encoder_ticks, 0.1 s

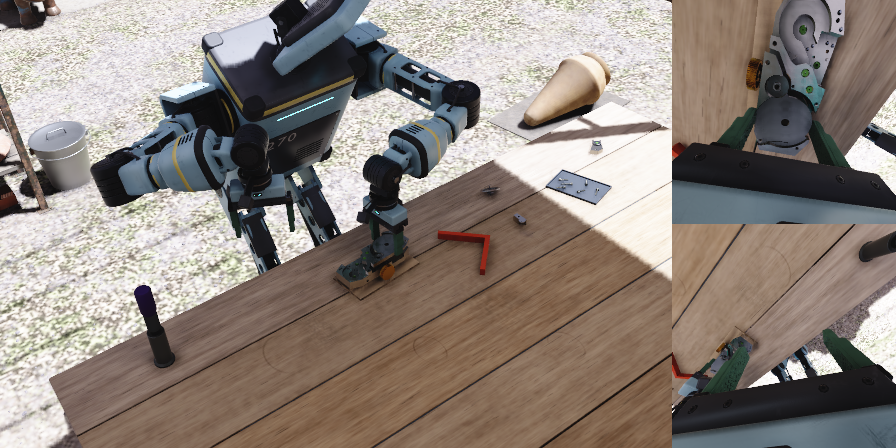R joints 138 58 -86 109 -75 104 83, 465 -299 268, 0 1 -100, -51 -86 0, 104. L joints 116 16 -95 98 85 -85 -3, 471 14 62, 1 0 -100, -100 -7 -1, 74. Torso joints 359. Base. Camera 1667 -842 1288, -67 40 -62, 57 82 -8
3617,2709,1067,3286,1197,3232,2997,104,3367,2226,970,3158,3010,1086,2010,74,359,0,0,2048

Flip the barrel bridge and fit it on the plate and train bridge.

3617,2709,1067,3286,1198,3232,2997,104,3365,2224,968,3156,3008,1087,2005,64,359,0,0,2048
